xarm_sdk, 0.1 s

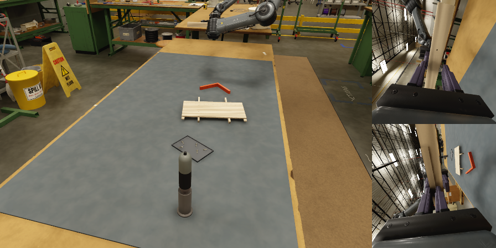R 431 -12 300, 0 100 0, 0 0 -100, 13. L 430 24 291, 0 -100 0, 1 0 -100, 41. Base. Camera 420 1772 626, 9 -84 -54, -99 -12 1
right.set_servo_cartesian([431.1, -11.9, 300.4, -89.9, 0.1, -0.1])
right.set_gripper_position(115)
left.set_servo_cartesian([429.7, 23.8, 291.4, -90.1, 0.3, 179.8])
left.set_gripper_position(375)
base.move(0.0, 0.0, 0.0)

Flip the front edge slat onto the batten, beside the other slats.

right.set_servo_cartesian([431.0, -11.9, 300.5, -89.9, 0.1, -0.1])
right.set_gripper_position(93)
left.set_servo_cartesian([429.2, 18.7, 292.4, -90.1, 0.3, 179.8])
